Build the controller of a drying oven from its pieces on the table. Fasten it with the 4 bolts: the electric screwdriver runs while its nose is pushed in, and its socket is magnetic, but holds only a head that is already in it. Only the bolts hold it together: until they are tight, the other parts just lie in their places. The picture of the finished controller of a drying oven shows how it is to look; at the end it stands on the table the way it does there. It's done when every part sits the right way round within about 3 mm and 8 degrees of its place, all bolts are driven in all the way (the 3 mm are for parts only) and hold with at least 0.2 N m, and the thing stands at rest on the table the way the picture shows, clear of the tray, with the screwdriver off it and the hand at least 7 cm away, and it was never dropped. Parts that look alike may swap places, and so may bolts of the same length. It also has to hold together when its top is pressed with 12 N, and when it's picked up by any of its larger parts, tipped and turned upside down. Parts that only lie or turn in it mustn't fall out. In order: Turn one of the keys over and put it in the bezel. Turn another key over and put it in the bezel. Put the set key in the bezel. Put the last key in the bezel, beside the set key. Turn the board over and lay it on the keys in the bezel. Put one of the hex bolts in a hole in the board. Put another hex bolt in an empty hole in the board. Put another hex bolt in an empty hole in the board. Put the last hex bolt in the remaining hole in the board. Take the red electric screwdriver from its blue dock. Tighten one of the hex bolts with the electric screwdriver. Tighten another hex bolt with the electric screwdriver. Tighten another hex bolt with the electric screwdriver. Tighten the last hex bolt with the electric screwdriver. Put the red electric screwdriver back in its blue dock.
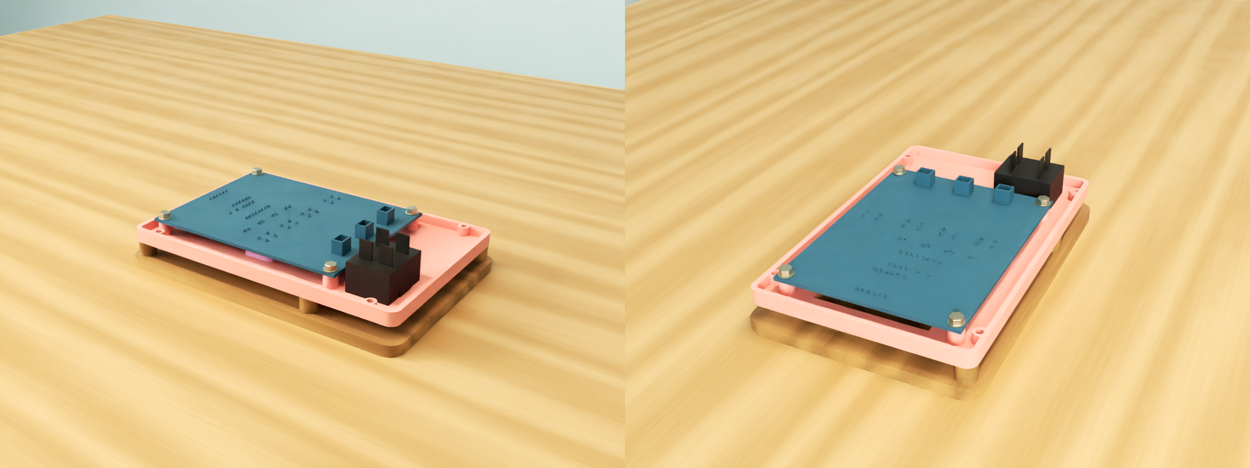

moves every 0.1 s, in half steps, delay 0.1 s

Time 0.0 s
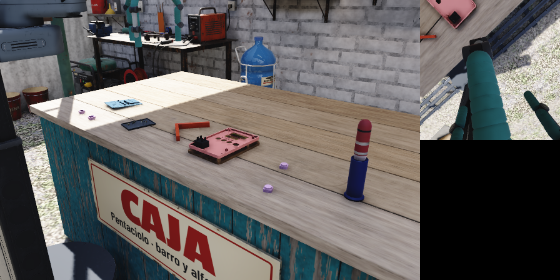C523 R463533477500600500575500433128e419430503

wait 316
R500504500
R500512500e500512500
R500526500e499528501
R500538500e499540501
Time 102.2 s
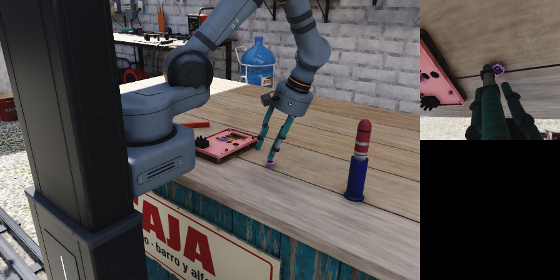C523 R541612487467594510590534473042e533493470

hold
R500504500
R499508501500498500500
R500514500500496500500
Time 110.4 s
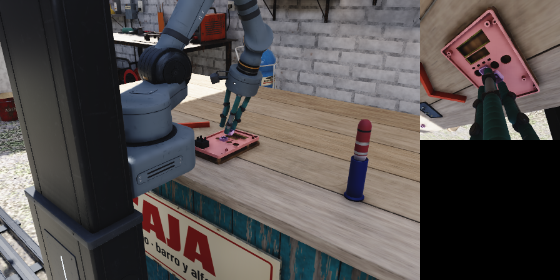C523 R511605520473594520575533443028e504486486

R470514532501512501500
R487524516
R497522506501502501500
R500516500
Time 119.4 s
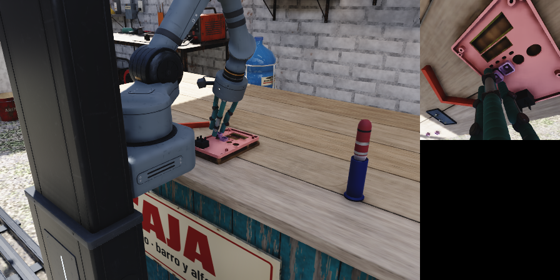C523 R504611528474594523569535437028e501490493

R500510500
R500506500
R500504500500500500515
R500502500500500500508
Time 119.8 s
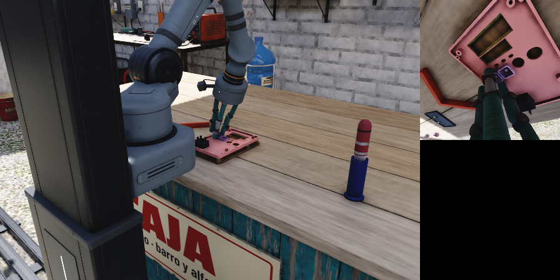C523 R504614528474594523569534437028e502491494

hold
hold
hold
hold
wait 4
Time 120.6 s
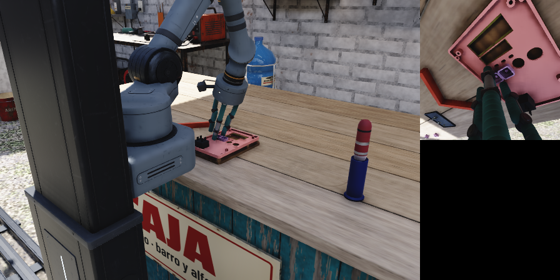C523 R504614528474594523569534437036e502491494

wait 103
R500498500
R500492500
R499482499
R499466499
R499452499
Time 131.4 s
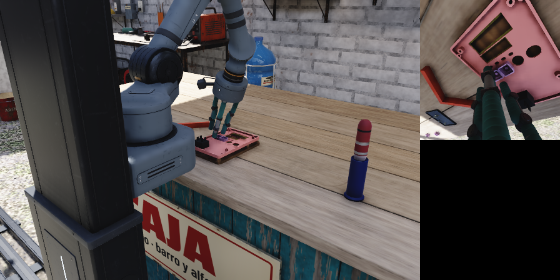C523 R504611528475594523569534437036e501490493

R500446500
R500450500
R500464500
R500478500
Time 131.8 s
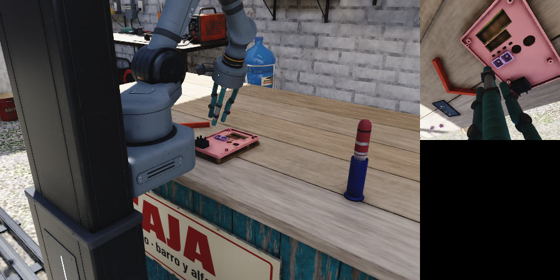C523 R504600528475594523569534436036e495484488

R500490500
hold
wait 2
B500501500
B500506500
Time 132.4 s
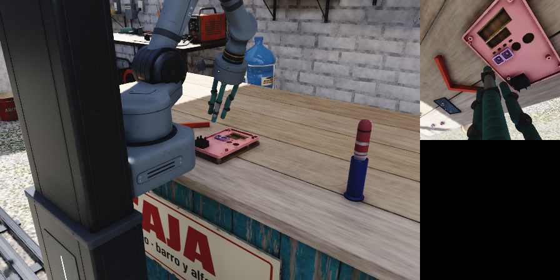C523 R503598528475594523569534436036e494483486

B500516500
B500527500
B500537501
B500546501
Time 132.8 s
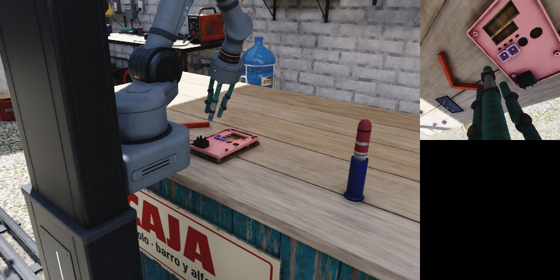C523 R499598532474594523569535437036e490483490

B500553500
B500559500
B500563501
B501566501
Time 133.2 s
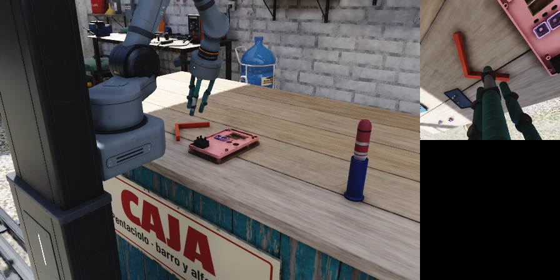C523 R482598547474594523569535437036e473483505

B501567501
B500566500
B500563500
B500558501
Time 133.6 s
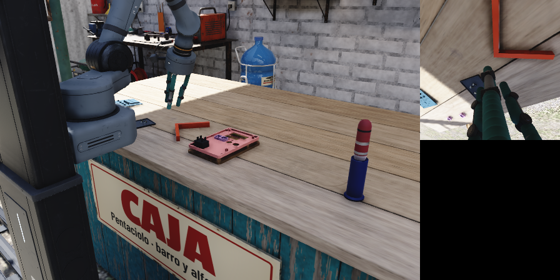C523 R460598567474594523569534437036e451483525

B501552501
B501546500
B500538500
B500528500
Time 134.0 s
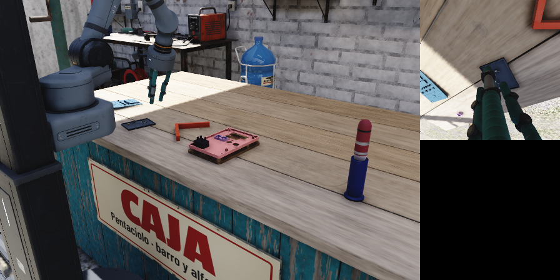C523 R442598583475594523570534437036e433483541

B500517500
hold
hold
hold
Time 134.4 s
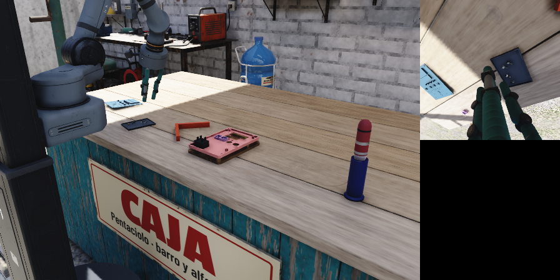C523 R436598589475594523570534437036e427483547

hold
hold
hold
hold
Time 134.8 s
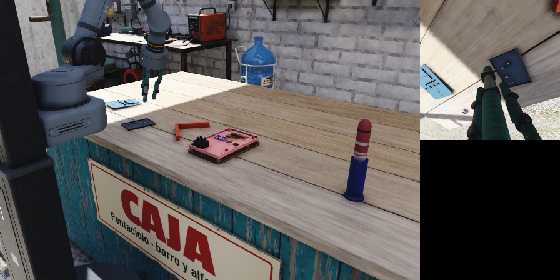C523 R436598588474594523569534437036e427483546

hold
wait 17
R496500499500498500507
R486502500499490499500
R470504501499480496500
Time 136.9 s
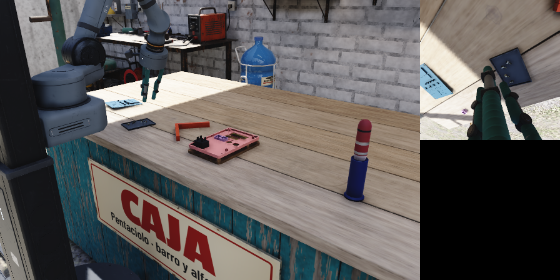C523 R436598588474594523570534437036e427483546

R450506504499468493500
R431508507497454492500
R418510511497444492500
R411510513496438493500
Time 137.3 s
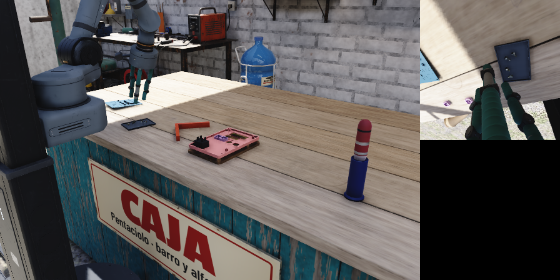C523 R423600589474596513587529460043e421482550

R409512508496436496500
R409512508497438497500
R409512511497438500500
R407514511497436503500
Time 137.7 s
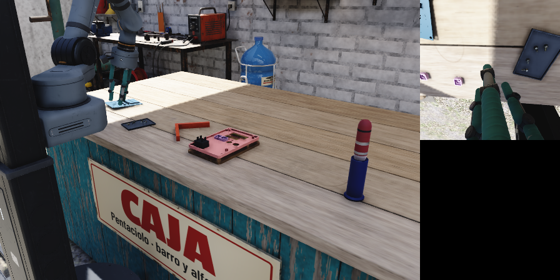C523 R406602591475597500597525499043e410484558

R409512514497436506500
R414510513497438508500
R421514511497444508500
R432520508499454510500
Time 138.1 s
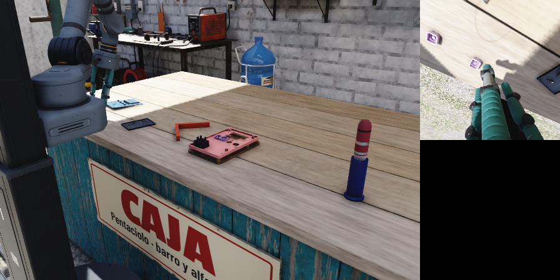C523 R386604594475596485585529544043e399489567

R446526506497466508500
R466528503500478506500
R486524503
R496516501501498501500
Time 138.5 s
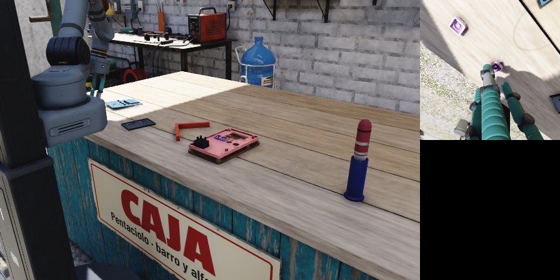C523 R374611596476594476568534565043e392495575

hold
hold
hold
hold
hold
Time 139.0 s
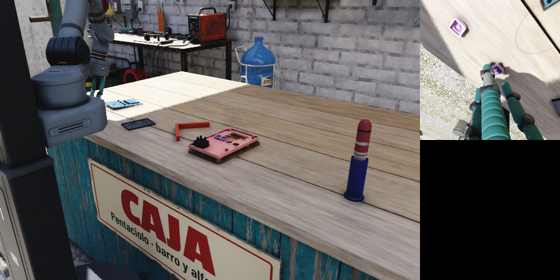C523 R374612596476594476568534565043e391496576

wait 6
R501504499
R500510497
R499518499
R496522499500502500500
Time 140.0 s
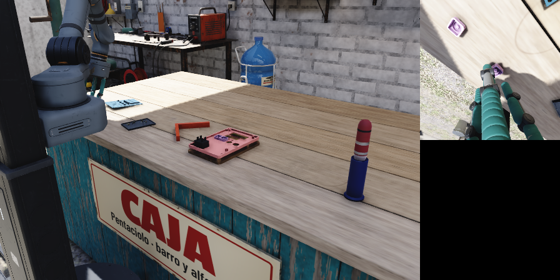C523 R374613595476594476568534565043e391497577

R499520499
R500518497
R501512499
R500506500
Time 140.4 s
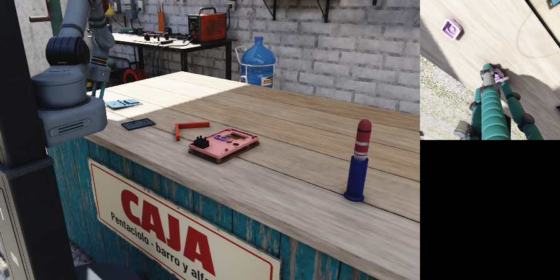C523 R373618595475594476568534565043e391499579

hold
R500502500
R500502500500500500478
hold
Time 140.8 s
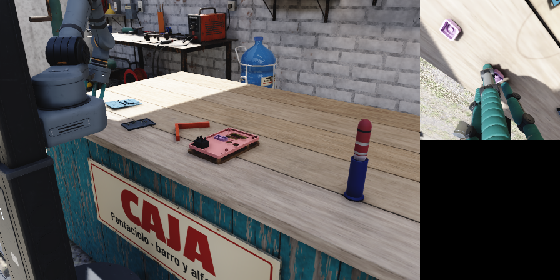C523 R373618595476594476568534565043e391500579

hold
hold
hold
hold
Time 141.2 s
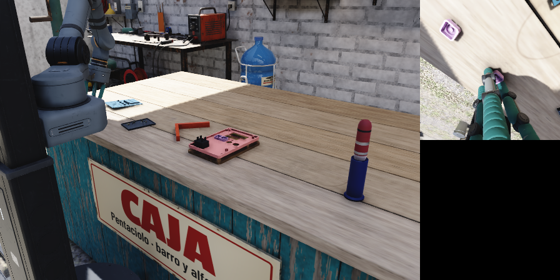C523 R373618595475594476568534565028e391500579

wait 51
R500496500
R500490500
R504484499
R514478492500504500500
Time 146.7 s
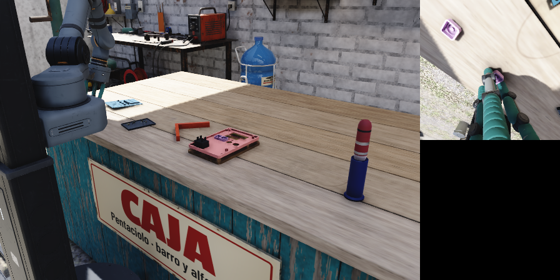C523 R373617595475594476568534565028e391499579

R531474483501510499500
R554476469500516497500
R572482459499520496500
R585488455500524494500
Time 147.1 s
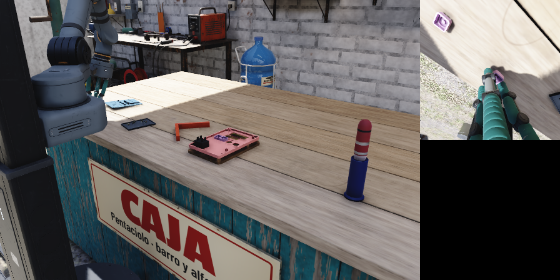C523 R380612591475595479573533560028e396493573

R592492454500526494500
R592492454500526494500
R591494455500526494500
R588494455499526496500
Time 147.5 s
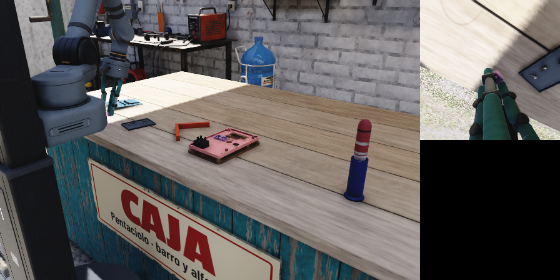C523 R397610582474595484583530547028e409488564

R589494454500526497500
R589496454500526497500e554492458
R588496452500526497500
R586496454499524496500
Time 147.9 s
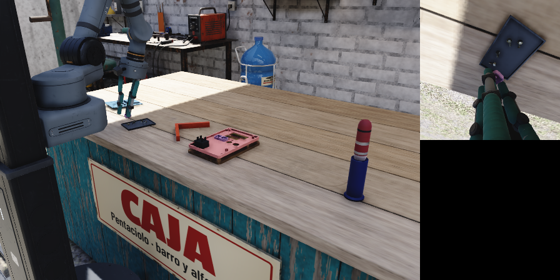C523 R417609572474596491591528530028e423485555

R588498455500526497500
R585498452500526497500
R588498449500526497500
R591496449501526499500
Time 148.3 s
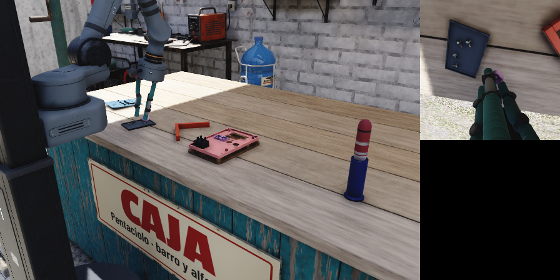C523 R438608561474597497596526509028e436484545

R589494451500526500500
R586496451500526500500
R584498451500526500500
R585496449501526501500
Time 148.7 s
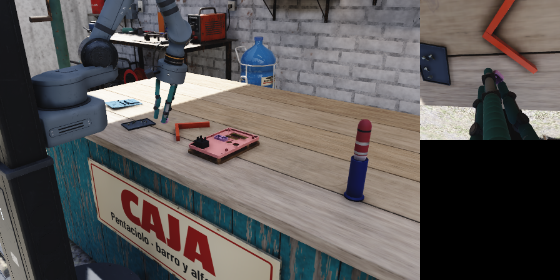C523 R457607549474597503596526489028e449485535

R585494449501526501500
R584494448501526501500
R584496451501526501500
R589494454501528501500
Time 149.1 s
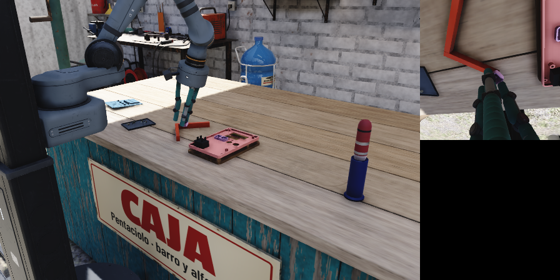C523 R476606538474596510592528471028e461487524

R592494456501526501500
R592494459503526503500
R588494458501526504500
R585494452501528504500
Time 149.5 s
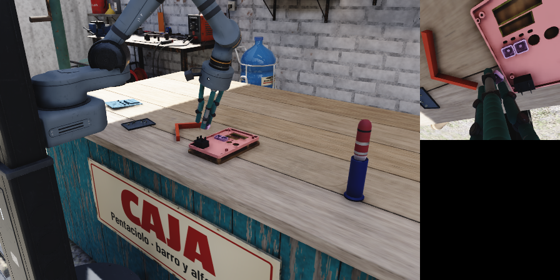C523 R495604528474595516583531454028e473492514

R576498452501526501500
R568506461501522501500
R554516472501516501500
R535528482501510501500
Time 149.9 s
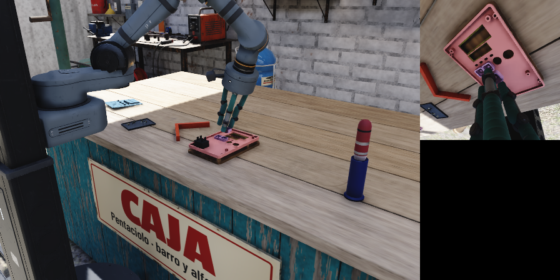C523 R512604518474594521572534439028e484499504

R520530489
R508524494500502497500
R501514499
R500506500
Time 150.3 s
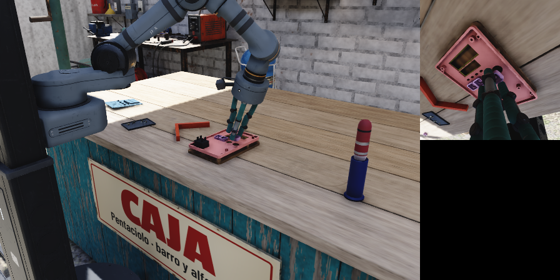C523 R518610515474594523568535436027e490505501

hold
hold
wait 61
R500502500
R500504500499502501500
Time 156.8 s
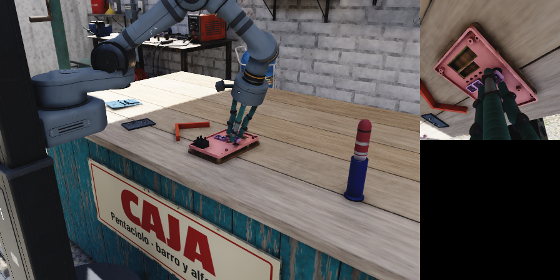C523 R518611515475594523569534436028e490505501

R500508500
R500510500500502500500
R500510500
R499510499
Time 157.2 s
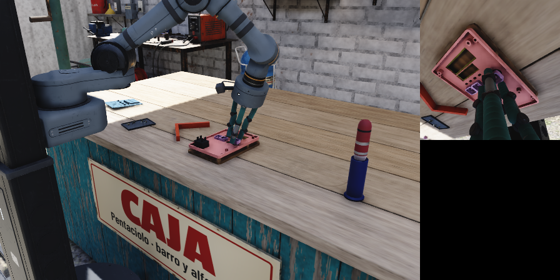C523 R518612515475594523567534435028e490506501

R500508500
R500508500
R499506501500500500514
R499502501500500500507
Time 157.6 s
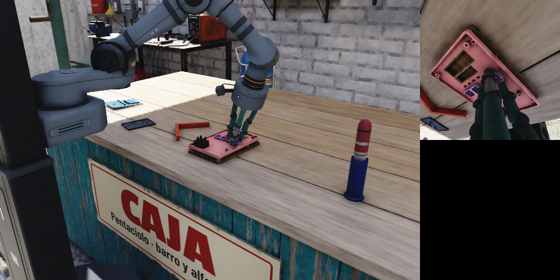C523 R518614515475594523567534435028e491507501

hold
hold
hold
hold
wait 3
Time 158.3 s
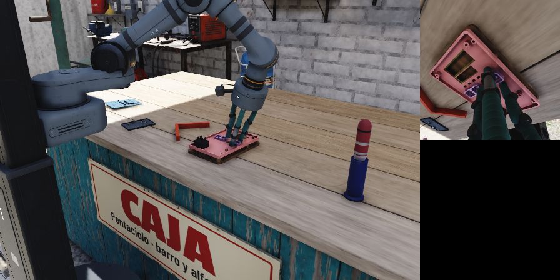C523 R518614515475594523567534435035e491507501

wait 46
R500498500
R500492500
R496484501500502500507
R484476507497504500500
R466474517496506499500
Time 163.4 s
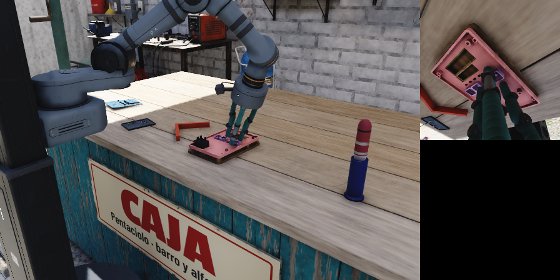C523 R517612515475594524567534434035e490506501

R443480534493508499500
R428488547492510497500
R422494552490512496500
R419498555490514496500
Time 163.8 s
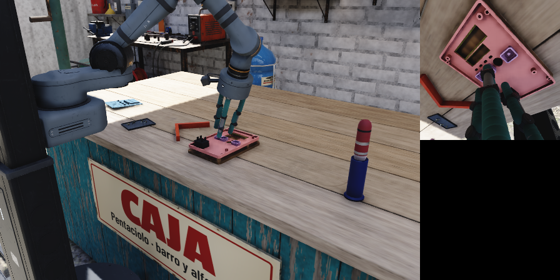C523 R506608522479595521564530429042e480497508

R418500556489514497500
R416498555489514497500
R416496552490514496500
R415496551490516496500
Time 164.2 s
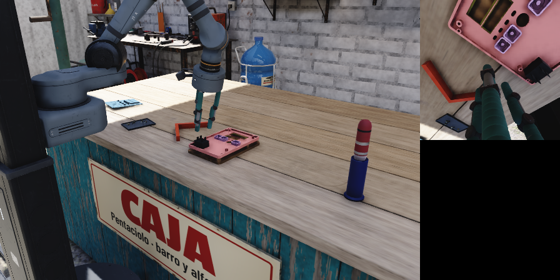C523 R488608534484598515556521420042e464489520

R415496548490516496500
R416498547492514494500
R415500548492514494500
R415502551490514496500e415494548
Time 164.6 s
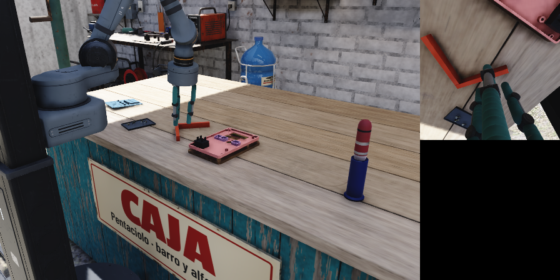C523 R472607544490599511548514413042e447483530

R416500552492514494500e408500549
R418498554492514494500e407502542
R418496554492516494500
R419496552493516493500
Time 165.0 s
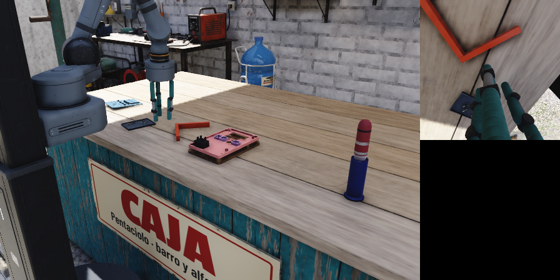C523 R452607556496600504537506407042e428483540

R418496551493514493500
R412496548493516493500
R415498548493516493500
R418498548493516493500
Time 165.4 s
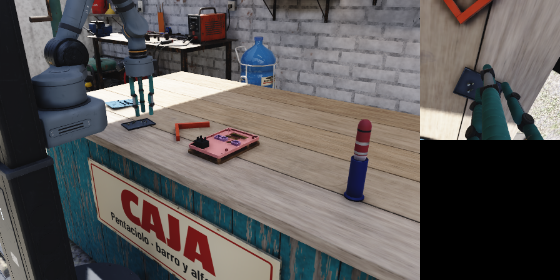C523 R433606567502600499526498404042e410482546

R418498551494516492500
R419496552496516493500
R416496552496516493500
R415496551494516492500
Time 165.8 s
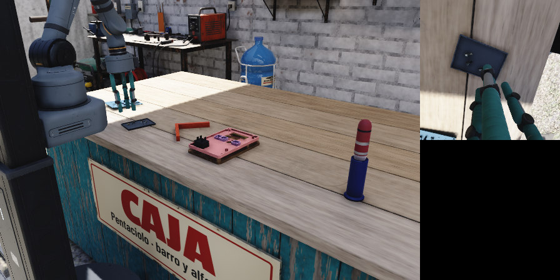C523 R415606578508599493515492401042e394484553

R415498551496516490500
R416500552497514492500
R416502549497514492500
R415502551497514492500
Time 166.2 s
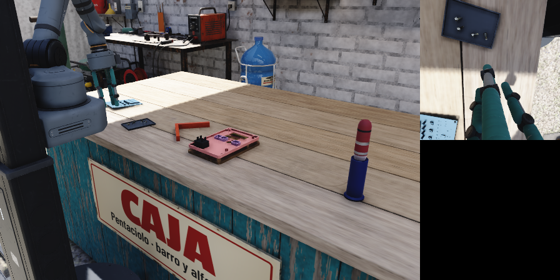C523 R397605590514598488502488401042e381489560

R414502552496514490500
R416502555496514490500
R416502558497516492500
R421504556497514492500
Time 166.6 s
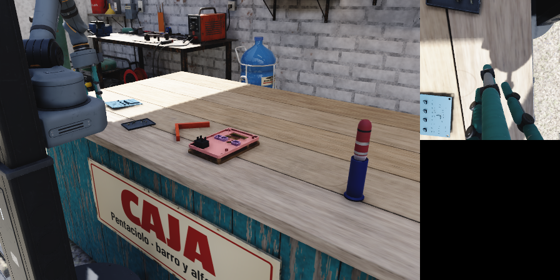C523 R381605600519597483491484402042e368497569

R425508552497512492500
R435516545499510493500
R453522532501508496500
R475524520501506499500
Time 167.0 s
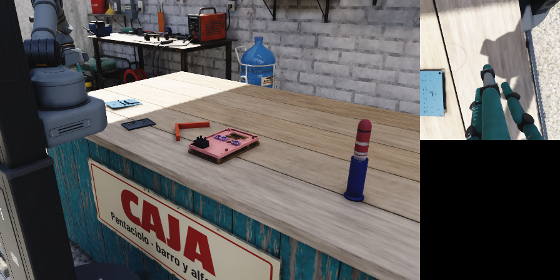C523 R362607612525594477479482404042e357511578

R490520510
R499514504
R500506503
R500502500
